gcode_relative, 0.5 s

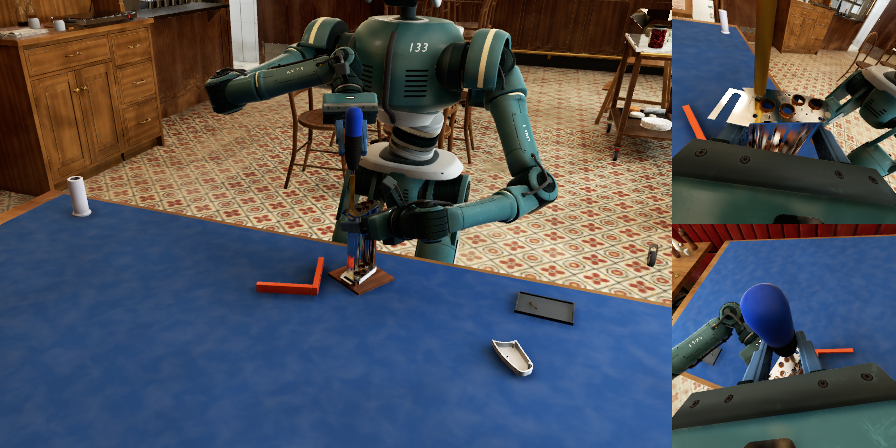R 433 36 307, 66 38 -64, 50 -87 0, 34. L 406 47 137, -42 -84 -34, -90 44 0, 75. Base. Camera 1423 457 670, -81 -37 -44, -42 91 1

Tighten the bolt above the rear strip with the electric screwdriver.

T1 G91 G1 X-15.1 Y9.5 Z11.3 A0.0 B0.0 C0.0 S0.2
T2 G91 G1 X0.0 Y0.0 Z0.0 A0.0 B0.0 C0.0 S72.1
